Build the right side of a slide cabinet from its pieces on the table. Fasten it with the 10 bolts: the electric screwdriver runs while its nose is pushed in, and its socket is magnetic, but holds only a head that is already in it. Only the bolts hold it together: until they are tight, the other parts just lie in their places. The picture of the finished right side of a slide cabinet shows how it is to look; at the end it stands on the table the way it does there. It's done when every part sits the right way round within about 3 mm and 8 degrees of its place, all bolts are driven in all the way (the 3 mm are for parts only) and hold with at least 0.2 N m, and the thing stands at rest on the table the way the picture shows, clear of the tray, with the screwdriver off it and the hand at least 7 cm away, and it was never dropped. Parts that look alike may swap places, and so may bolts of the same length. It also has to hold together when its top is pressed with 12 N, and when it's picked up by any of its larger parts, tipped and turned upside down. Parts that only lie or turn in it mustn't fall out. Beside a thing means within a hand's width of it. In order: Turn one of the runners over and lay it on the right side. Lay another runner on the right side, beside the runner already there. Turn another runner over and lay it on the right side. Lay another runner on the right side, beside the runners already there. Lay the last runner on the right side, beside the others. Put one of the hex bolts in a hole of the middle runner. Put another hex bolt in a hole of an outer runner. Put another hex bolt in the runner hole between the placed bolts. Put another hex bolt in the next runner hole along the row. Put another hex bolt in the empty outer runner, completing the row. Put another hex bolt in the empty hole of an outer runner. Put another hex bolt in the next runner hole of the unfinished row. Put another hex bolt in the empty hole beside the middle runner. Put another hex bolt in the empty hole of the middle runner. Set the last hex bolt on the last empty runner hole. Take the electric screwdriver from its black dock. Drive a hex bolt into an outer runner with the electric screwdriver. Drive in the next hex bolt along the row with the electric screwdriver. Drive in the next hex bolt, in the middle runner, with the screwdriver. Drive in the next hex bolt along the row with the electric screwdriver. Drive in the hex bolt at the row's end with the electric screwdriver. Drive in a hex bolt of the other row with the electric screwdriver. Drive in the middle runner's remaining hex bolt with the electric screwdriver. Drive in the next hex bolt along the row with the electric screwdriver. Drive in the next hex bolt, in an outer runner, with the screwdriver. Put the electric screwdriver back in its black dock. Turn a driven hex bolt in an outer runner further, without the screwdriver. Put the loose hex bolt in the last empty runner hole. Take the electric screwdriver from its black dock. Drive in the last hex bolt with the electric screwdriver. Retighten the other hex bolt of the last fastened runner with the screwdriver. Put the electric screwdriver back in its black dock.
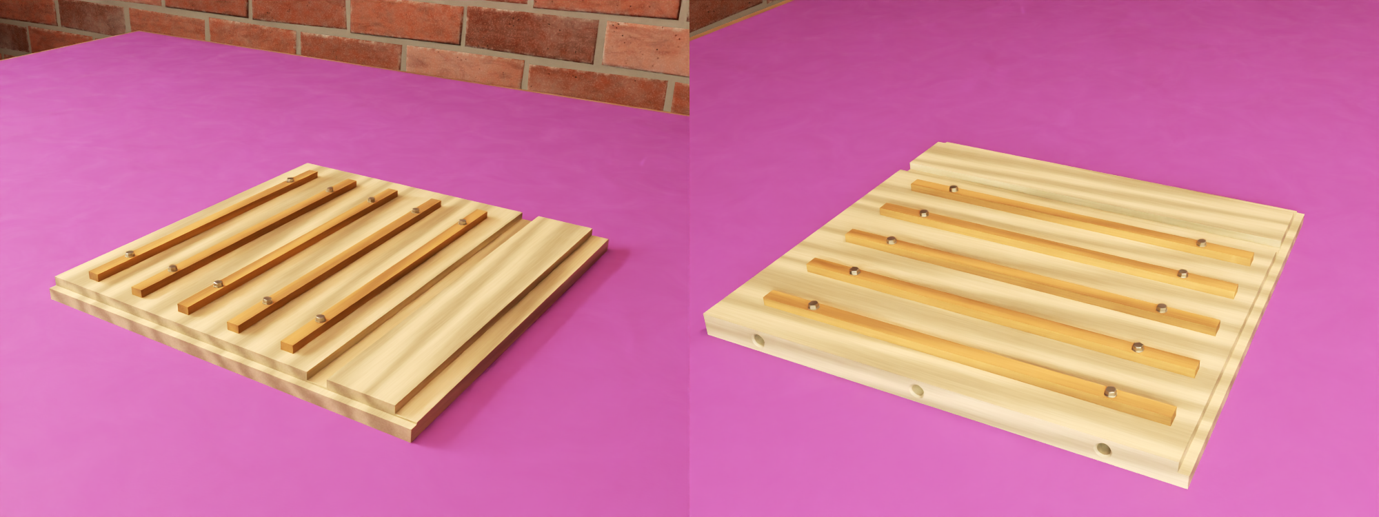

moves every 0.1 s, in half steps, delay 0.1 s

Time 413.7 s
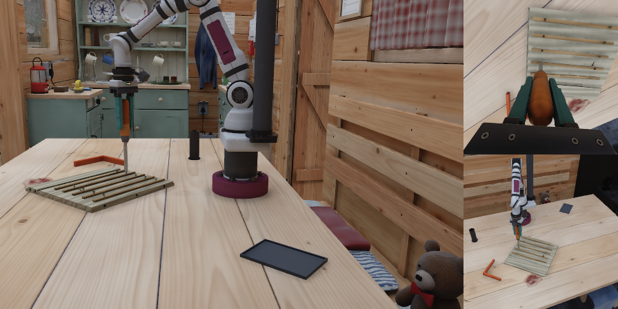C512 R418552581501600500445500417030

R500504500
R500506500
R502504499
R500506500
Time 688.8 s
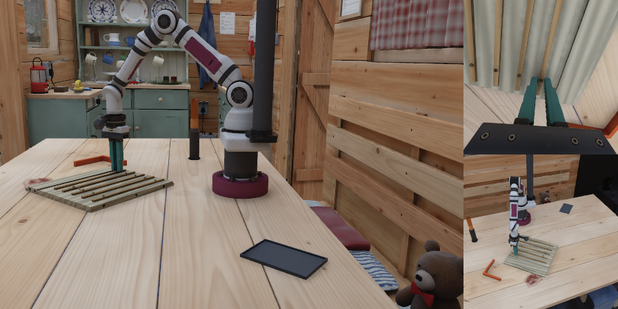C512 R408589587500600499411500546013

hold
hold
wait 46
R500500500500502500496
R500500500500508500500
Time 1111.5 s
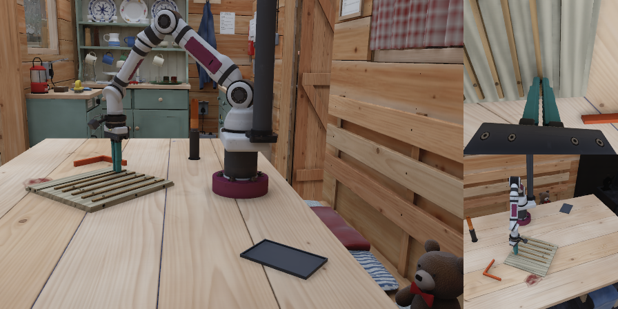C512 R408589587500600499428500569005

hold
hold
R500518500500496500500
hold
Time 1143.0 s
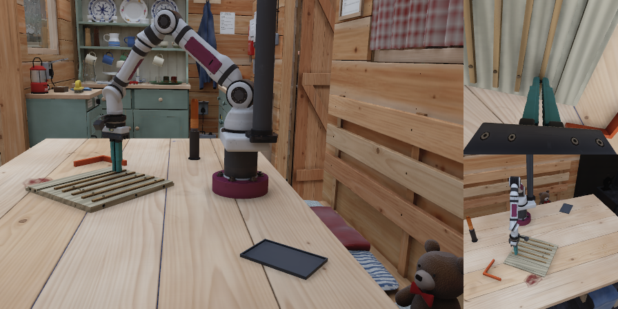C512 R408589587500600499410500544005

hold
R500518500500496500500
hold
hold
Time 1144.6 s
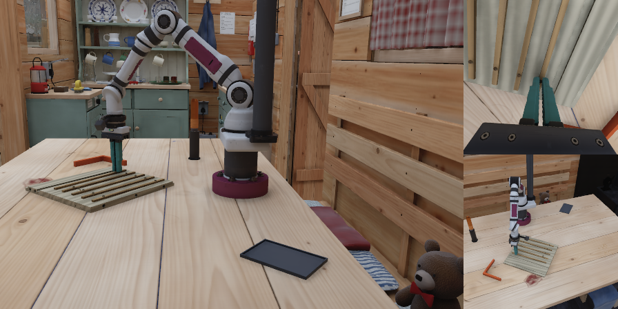C512 R408589587500600499408501539005

R500518500500496500500
hold
hold
R501518502498496501500
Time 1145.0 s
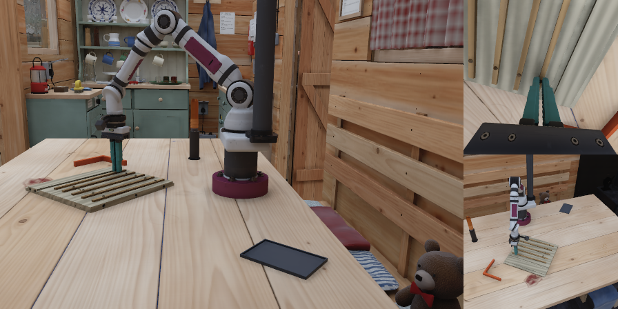C512 R408589587500600499407501537005

hold
hold
hold
R501518502501496502500
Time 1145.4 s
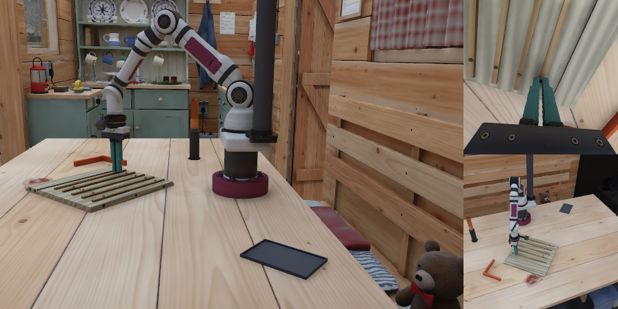C512 R408589587500600499407501536005

hold
R501518502502496499500
hold
hold
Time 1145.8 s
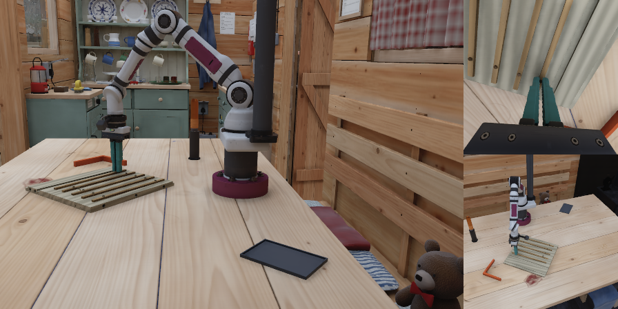C512 R408589587500600499406500535005

R501518502500496500500
hold
R500518500
R500518500500496500500
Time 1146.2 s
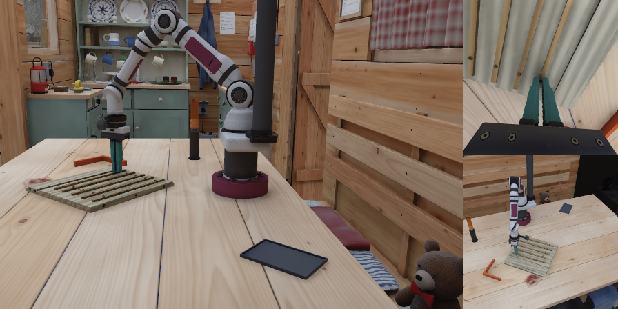C512 R408589587500600499406500533005

hold
hold
R500518500500496500500
hold
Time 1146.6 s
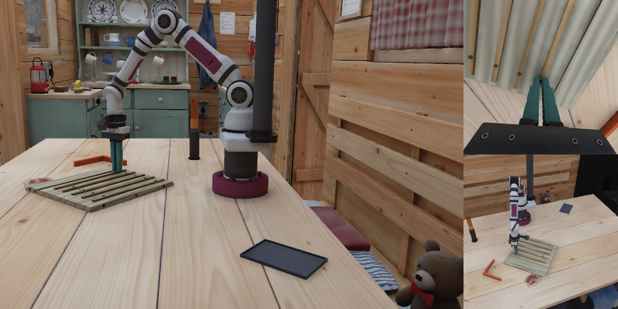C512 R408589587500600499405500532005

hold
hold
R500518500500496500500
hold
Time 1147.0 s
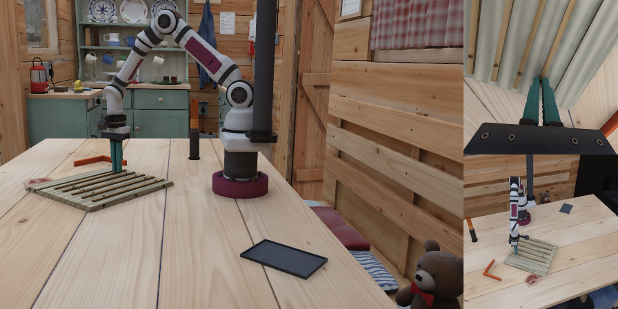C512 R408589587500600499405500531005

R500518500500496500500
hold
R500518500500496500500
hold
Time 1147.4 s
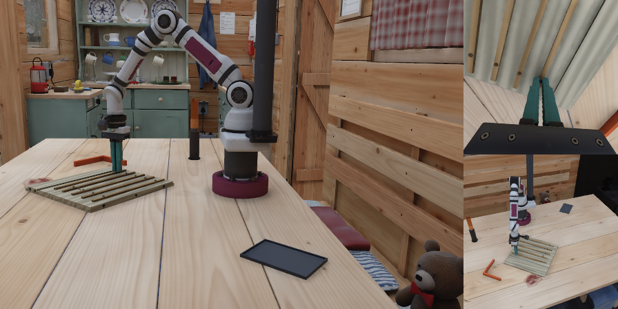C512 R408589587500600499404500529005

hold
R500518500500498500500
R500518500500496500500
hold
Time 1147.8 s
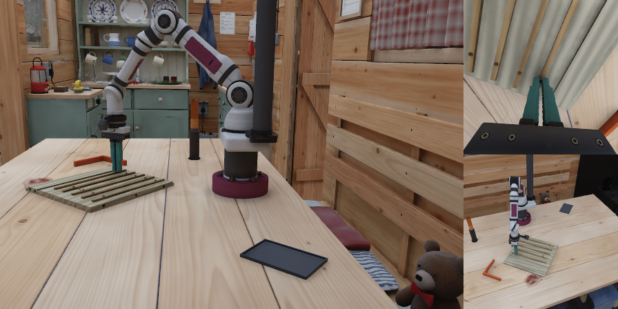C512 R408589587500600499404500528005

hold
R500518500500496500500
hold
hold
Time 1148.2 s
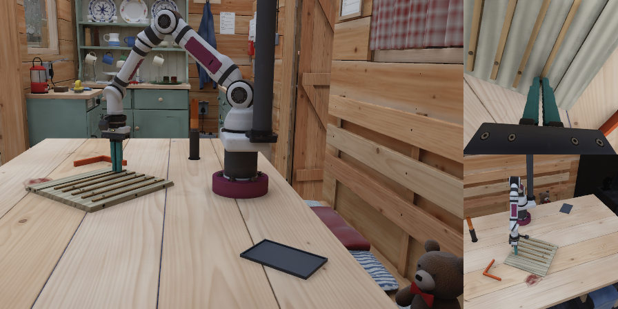C512 R408589587500600499404500526005

R500518500500496500500
hold
hold
R500518500500496500500
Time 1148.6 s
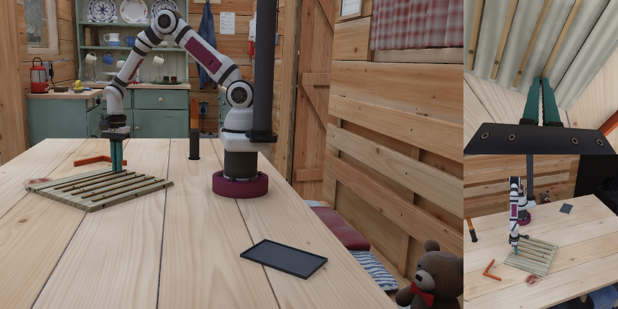C512 R408589587500600499403500525005

hold
hold
R500518500500496500500
hold
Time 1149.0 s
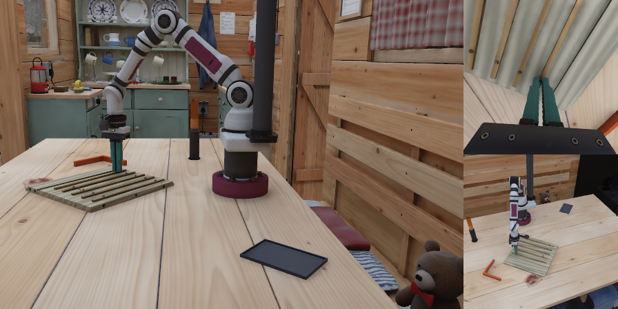C512 R408589587500600499403500524005

R500518500500496500500
hold
R498518501500496500500
hold
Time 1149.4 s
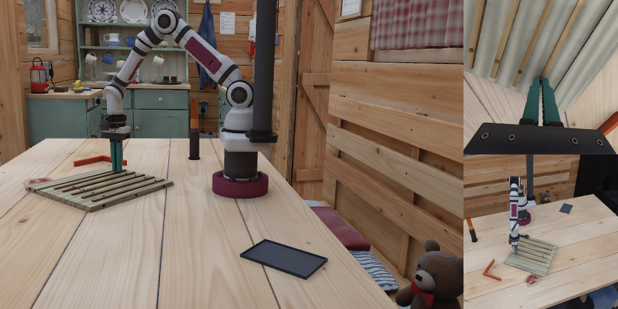C512 R408589587500600499403500523005

R500518500500496500500
hold
R498518501500496500500
hold
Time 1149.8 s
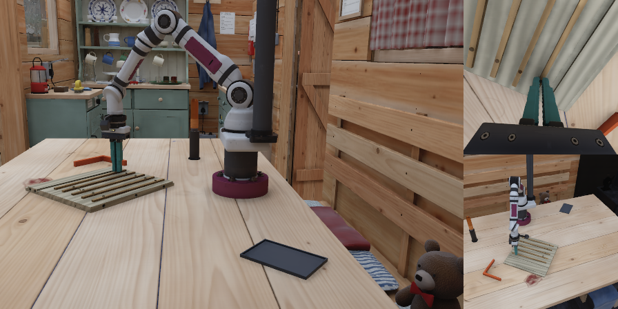C512 R408589587500600499402500522005

R500518500
hold
hold
hold
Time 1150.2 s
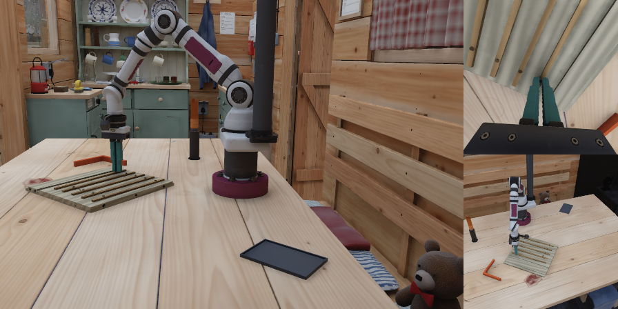C512 R408589587500600499402500521005

R500518500500498500500
hold
hold
hold
